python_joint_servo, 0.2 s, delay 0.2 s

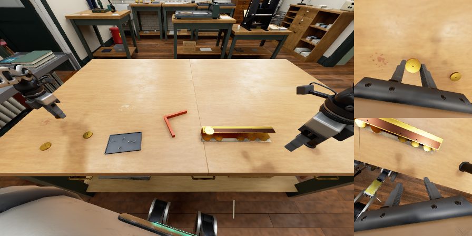R joints 118 66 -121 117 -82 81 3, 385 -290 157, 0 0 -100, 70 -71 0, 56. L joints 93 75 -120 45 -70 72 -36, 363 673 56, 0 0 -100, -5 -100 0, 38. Torso joints 361. Base. Head 14 48. Camera 116 19 472, 65 16 -74, 24 -97 0
right.servo_j([2.054, 1.147, -2.103, 2.037, -1.436, 1.406, 0.045])
right.gripper.move(0.056)
left.servo_j([1.619, 1.313, -2.088, 0.791, -1.218, 1.250, -0.627])
left.gripper.move(0.038)
torso.move(0.361)
base.move(0.000, 0.000, 0.000)
head.move(0.243, 0.838)

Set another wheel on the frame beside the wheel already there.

left.servo_j([1.806, 1.431, -2.043, 1.116, -1.435, 1.370, -0.495])
left.gripper.move(0.028)
head.move(0.240, 0.838)
